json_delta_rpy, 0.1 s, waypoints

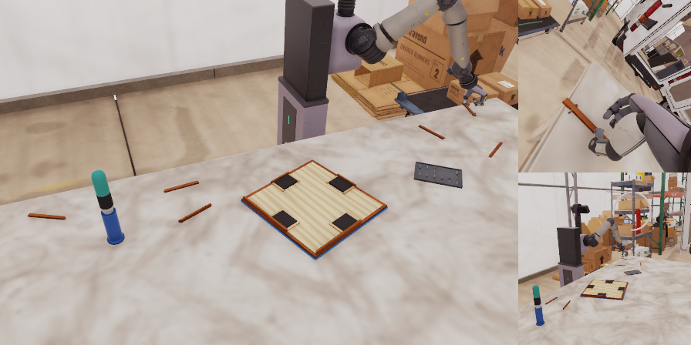R 487 -310 21, 0 1 -100, 95 -31 -1, 10, tips 14 23 91, 14 56 91, 5 36 62, -8 34 55. Base. Camera -863 -1484 914, 28 74 -61, 93 -36 0

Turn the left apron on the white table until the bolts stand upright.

{"arm": {"position": {"x": 0.5, "y": 9.8, "z": -17.9}, "rotation": {"roll": 0.1, "pitch": 0.1, "yaw": 2.2}, "thumb": {"thumb_x": 0.0, "thumb_y": -0.1, "thumb_z": 0.0}, "index": {"index_x": -0.1, "index_y": -0.1, "index_z": -0.1}, "middle": {"middle_x": 0.0, "middle_y": 0.0, "middle_z": 0.1}, "ring": {"ring_x": 0.0, "ring_y": 0.0, "ring_z": 0.1}}, "base": {"forward": 0.4, "left": 0.0, "turn_left": 0.0}}
